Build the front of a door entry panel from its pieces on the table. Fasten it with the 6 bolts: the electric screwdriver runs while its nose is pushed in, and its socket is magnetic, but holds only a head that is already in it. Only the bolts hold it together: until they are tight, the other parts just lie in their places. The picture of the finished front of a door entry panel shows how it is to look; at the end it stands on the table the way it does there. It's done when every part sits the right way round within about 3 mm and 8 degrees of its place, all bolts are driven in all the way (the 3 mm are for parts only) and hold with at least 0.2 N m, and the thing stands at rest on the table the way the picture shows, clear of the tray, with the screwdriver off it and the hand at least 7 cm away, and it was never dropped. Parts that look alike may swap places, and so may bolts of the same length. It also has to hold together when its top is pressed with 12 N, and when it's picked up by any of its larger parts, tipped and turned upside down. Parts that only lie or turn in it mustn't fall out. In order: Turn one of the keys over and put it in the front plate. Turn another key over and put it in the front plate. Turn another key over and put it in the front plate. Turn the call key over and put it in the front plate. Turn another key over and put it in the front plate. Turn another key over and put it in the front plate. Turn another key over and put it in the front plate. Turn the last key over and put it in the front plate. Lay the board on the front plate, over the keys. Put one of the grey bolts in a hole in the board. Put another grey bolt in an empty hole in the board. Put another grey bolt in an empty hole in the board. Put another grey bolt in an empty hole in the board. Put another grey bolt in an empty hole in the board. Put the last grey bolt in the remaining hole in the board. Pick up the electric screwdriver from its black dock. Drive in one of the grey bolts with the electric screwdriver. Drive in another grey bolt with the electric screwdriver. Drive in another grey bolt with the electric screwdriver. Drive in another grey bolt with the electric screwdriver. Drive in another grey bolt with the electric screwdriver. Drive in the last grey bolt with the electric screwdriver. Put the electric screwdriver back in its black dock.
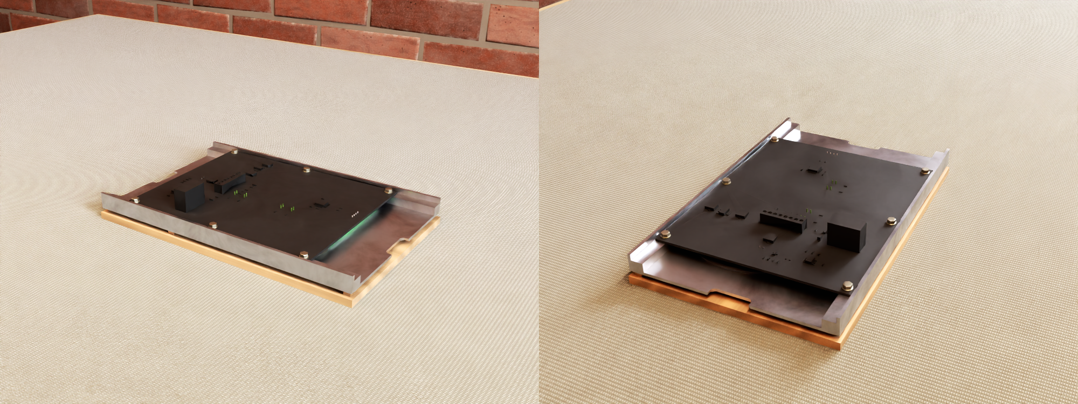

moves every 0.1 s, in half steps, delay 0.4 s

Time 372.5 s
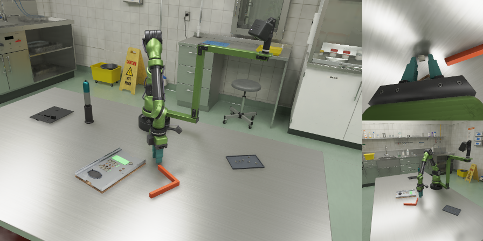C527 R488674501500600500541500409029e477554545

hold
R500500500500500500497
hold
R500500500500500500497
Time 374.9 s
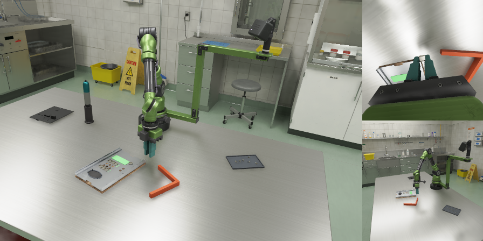C527 R478664493500600501588500453015e470553549

R458506470500418500500
R458508472500418500500
R460508472500420500500
R463510477500426500500
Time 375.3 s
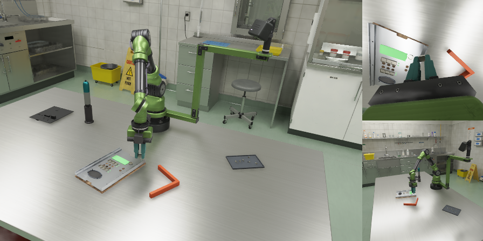C527 R469663487500600500599500513015e463556545

R466514480500436500500
R475520487500456500500
R486522492498474501500
R495518496498488501500
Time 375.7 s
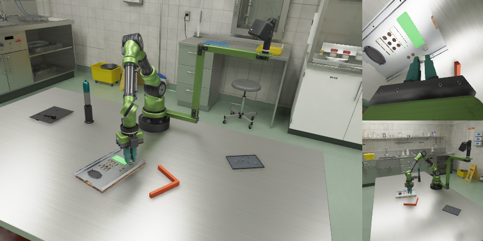C527 R460665481500600501575499567015e455560542

R500512500500496500500
hold
hold
R500500500
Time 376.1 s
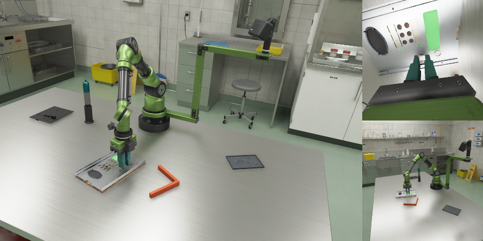C527 R456670479500600500557500582015e451564539

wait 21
R501502498500498500500
R501504498
R501506498
R500508500
R500508500
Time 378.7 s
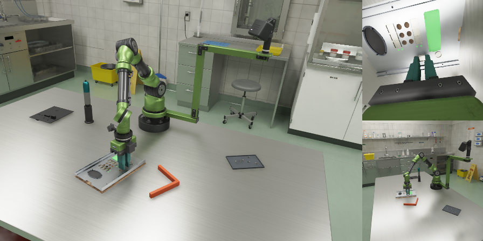C527 R456670479500600500557500582015e451564539

R500506500
hold
R500502500500500500504
hold
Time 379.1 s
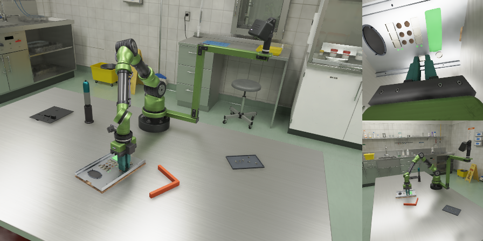C527 R456672478500600500556500583015e450565538

R500500500
R500496500
R500490500500500500508
R500484500
R500482500500500500506
R500482500
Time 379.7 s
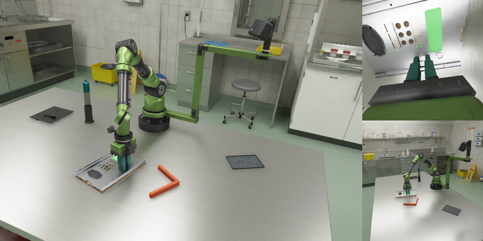C527 R456672478500600500556500583019e451565538

R500486500
R500492500
hold
hold
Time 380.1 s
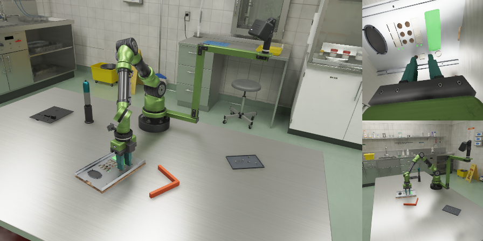C527 R457669478500600500556500583029e451563540

hold
hold
hold
hold
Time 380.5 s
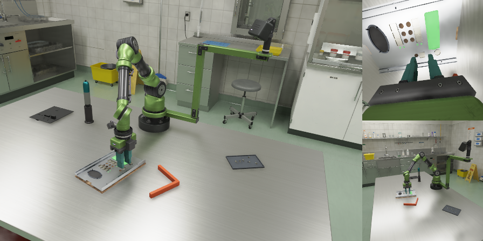C527 R456667478500600500556500583029e451563540

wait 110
R500494500
R500486500
R493474504500504500500
R484466512500510500504
R467468528500522500500e494480536
R449474544500534500500
R437482557500544500500
R431490564500550500500
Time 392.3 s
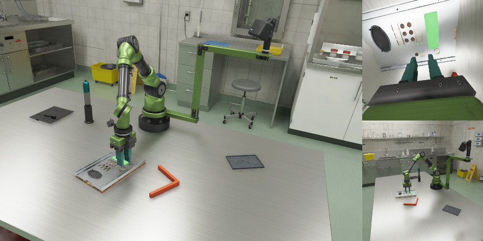C527 R455663479500600500558500582029e452560544

R424494566502552499500
R422494566502552499500
R422494566500552500500
R422494566499552502500
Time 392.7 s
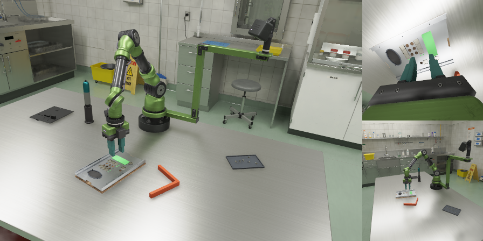C527 R444658489500600500578500563033e451555554

R424496566502552501500
R426496567502552501500
R426496567500552500500
R424496566500552500500
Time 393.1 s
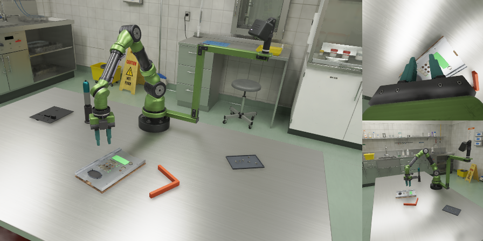C527 R427657504500600500596500527033e451552562

R424498566500552500500
R424500566502552501500
R424502566502552501500
R426502567500552500500
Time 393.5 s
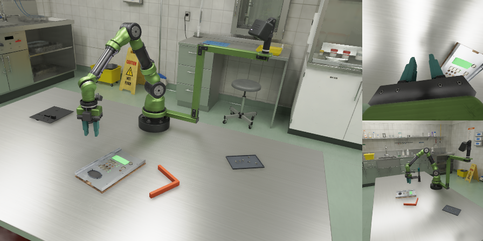C527 R410656518501600500599499487033e449551567

R426502567500552500500
R422502566500552500500
R422502566499552502500
R423502568501552502500
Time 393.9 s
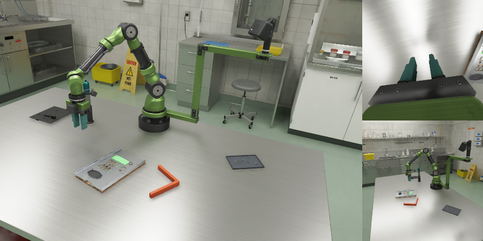C527 R394656533501600500586499450033e444553569

R424502566502550501500
R424502566500550500500
R424504566500552500500
R424504566500552500500e454538500
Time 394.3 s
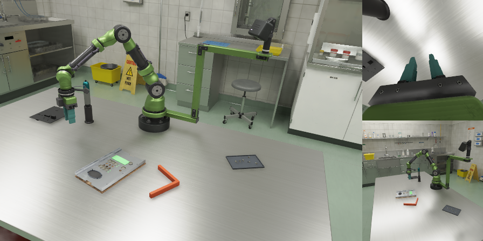C527 R377656548501600500560499420033e436557571

R422504566499552502500e452544493
R422506566499552502500
R424506566502552501500e448560500
R428506567502550501500e447568496
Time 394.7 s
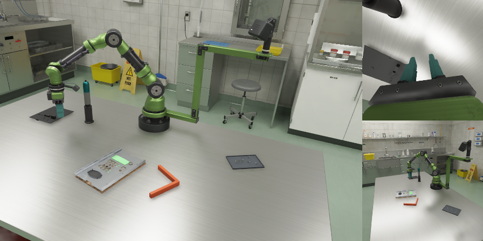C527 R360657562501600500524500403033e426564572

R437512555499542502500
R449518544499534502500e461562506
R467516528499524502500
R485514510
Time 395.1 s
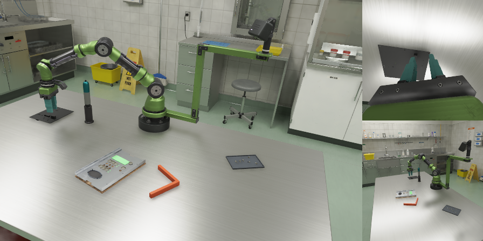C527 R343658577501600500484500401033e414578572

R494508507502504501500
hold
R498500499
hold
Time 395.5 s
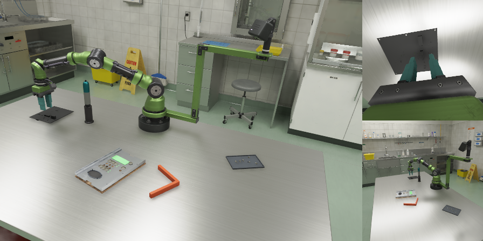C527 R333661585501600499462500407033e408588574

hold
hold
hold
hold
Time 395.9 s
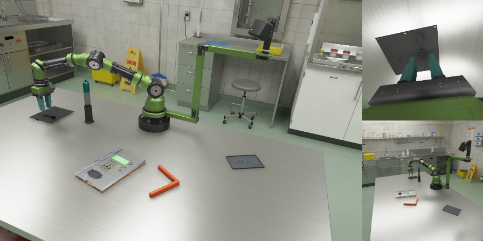C527 R333662586501600500461500408033e408588574

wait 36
R502502501498500499495
R504510499
R504518499499500498493
R507530498498500493504
R511538499498500493493e489524495
R506534500
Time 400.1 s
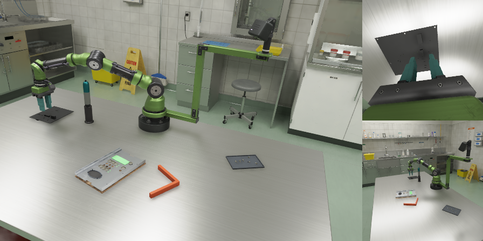C527 R333663586501600499461500408033e408588574

R502526499499500498500
R501516498e495512495
R500508500500500500500
R500504500
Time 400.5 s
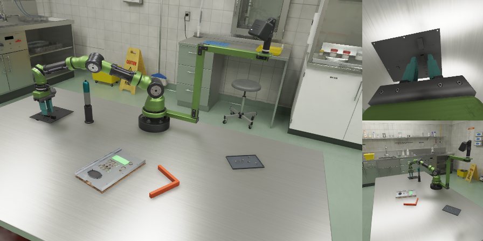C527 R335670585505600498461500408020e406592573

hold
hold
R500500500500500500493
hold
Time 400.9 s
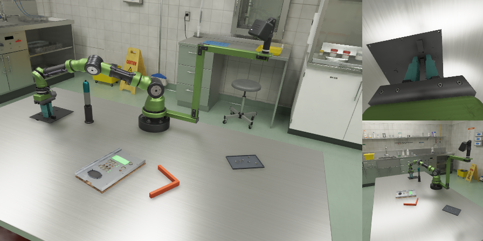C527 R335672585505600498462500408020e406594572

hold
R500500500500500500495
hold
R500500500500500500497
hold
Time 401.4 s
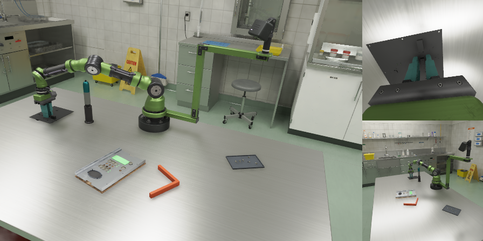C527 R335672585505600498462500408013e406594572

hold
hold
hold
hold
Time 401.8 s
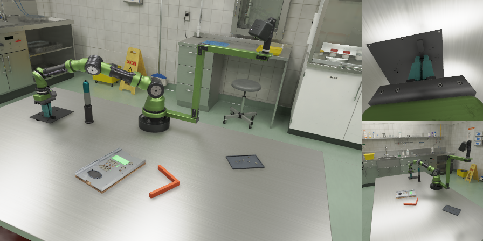C527 R335672585505600498462500408008e406594572

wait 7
R500496500
R500490500
R500480500
R501470498
R503464488
R507464473
R512470456
R519476439
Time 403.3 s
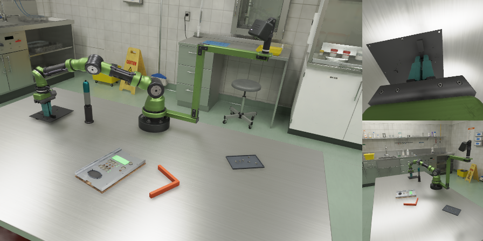C527 R335669585505600498462500408008e406592572

R524480428
R527482422
R529486423
R533488424
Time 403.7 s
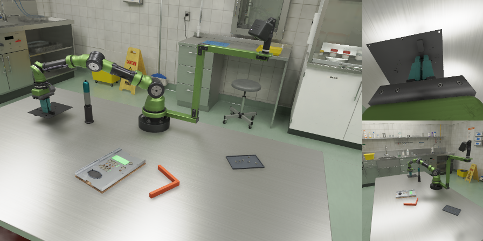C527 R337662578505600498462500408008e410586567

R537490425
R541490426
R543492427
R542492429
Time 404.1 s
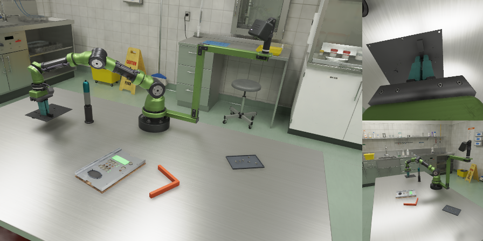C527 R343659561505600498461500408008e417581558

R544494431
R546496430
R548496430500502500500
R550496431
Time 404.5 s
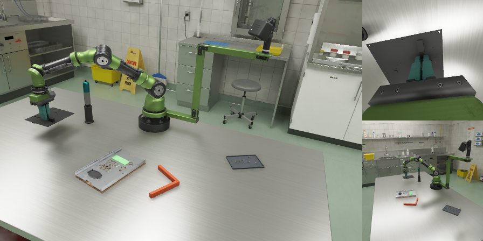C527 R352657545505600498462500408008e425575550

R551494433501502498500
R555496436501504498500e541490470
R557498437500506500500
R557500437
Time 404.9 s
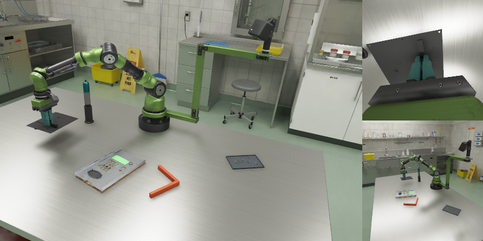C527 R363656530505600498461500408008e433572544

R556500439500504500500
R558500441500506500500
R561502442501506498500
R563502443501504498500
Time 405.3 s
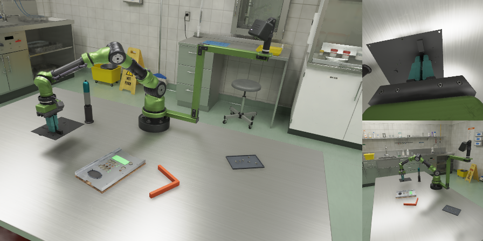C527 R375656515505600498458500409008e442569538

R563502445500506500500
R562504447500506500500
R566504448500504500500
R568504450500504500500
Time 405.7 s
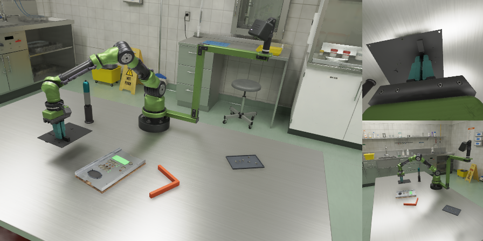C527 R388656502505600498454501411008e451568534

R568506450500506500500
R568508450500506500500
R571508453501504498500
R573508460499504498500
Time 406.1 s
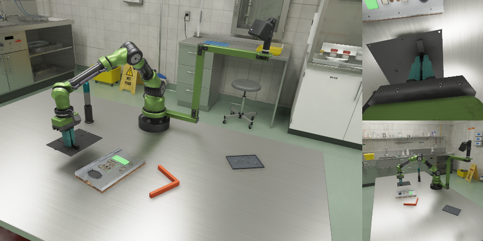C527 R402657490505600498451500413008e459567531

R575508462498506499500
R574510464500506500500
R569512469
R561516475500504500500
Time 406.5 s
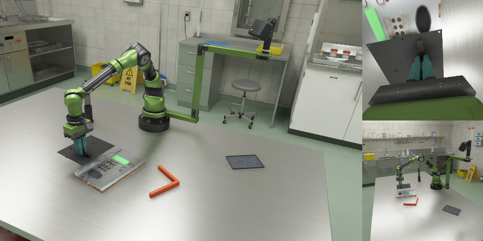C527 R418659480505600498448501415008e467567529

R547518480
R528520487
R512518495
R504514499
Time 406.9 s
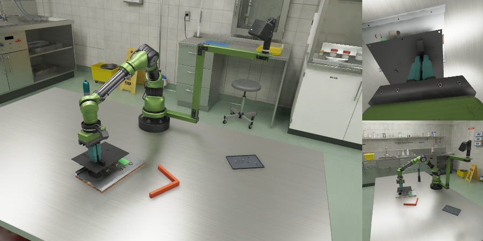C527 R433661473505600497445500417008e476568527

R502508499
hold
hold
hold
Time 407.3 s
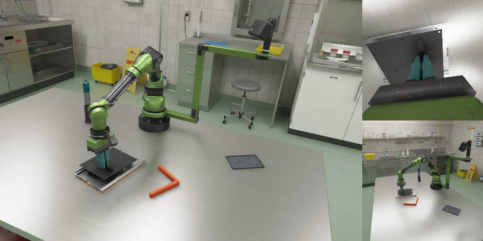C527 R438665471504600497444500417008e477570526

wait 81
R502502499
R507506498
R507510498
R504510499
R502508501
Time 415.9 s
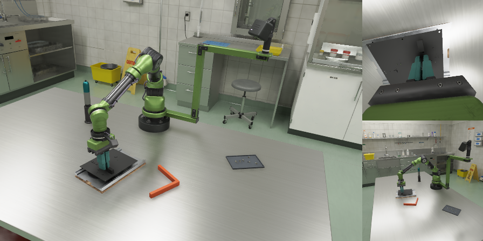C527 R439666470505600497444500417008e477570526

R500504500
R498502499
hold
R500502500
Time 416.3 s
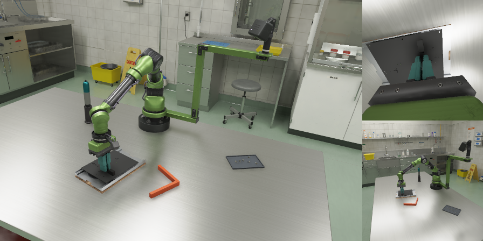C527 R440668470505600497444500417008e478571525

R501502498
R502502499
hold
hold
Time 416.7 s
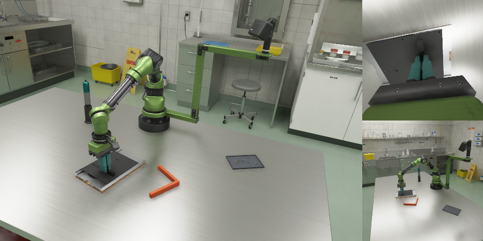C527 R440668470505600497444501417008e477571525

R499500502
hold
R498500501
hold
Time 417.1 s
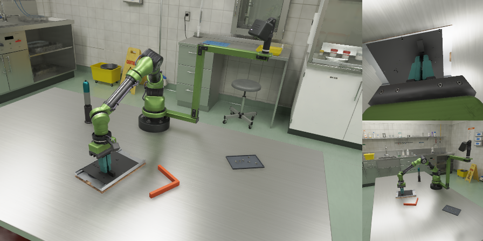C527 R440669470505600497444500417008e478571525

R498500499
hold
R501500498
R502502499
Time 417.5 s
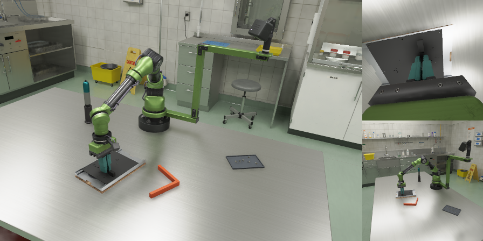C527 R440669470505600497444500417008e478571525

R502504501
hold
hold
hold
hold
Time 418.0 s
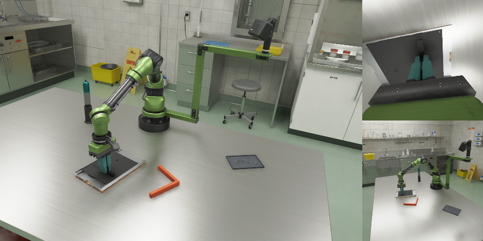C527 R440670470505600497444500417008e478571524

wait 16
R500500500500502500510
hold
R500500500502500501500
R500496500
R500490500
R500482500
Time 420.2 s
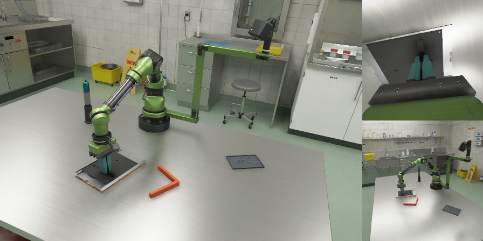C527 R440670470505600497443500418016e478571524

R500474500500500500506
R501472498
R502478499
R500488500
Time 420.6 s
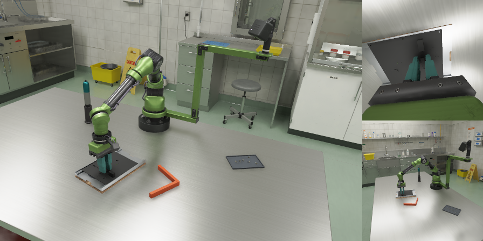C527 R440668470504600498443501418018e478571525

hold
hold
hold
hold
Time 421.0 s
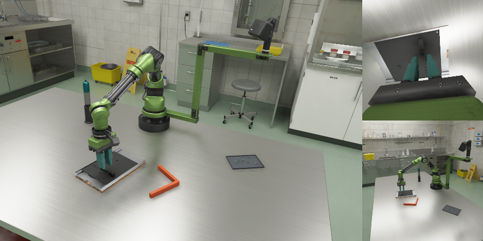C527 R440663470504600498443501418024e478569527

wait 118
R504496501
R512490503
R528482505
R547472511498498499500
R566468516499496498500
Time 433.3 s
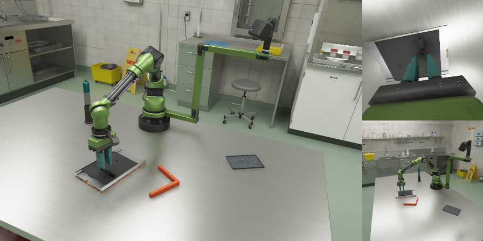C527 R440663470504600498443501418024e478569527

R582470520499496498500e543470541
R594474522499496498500
R598478523499496498500
R596482522501494498500
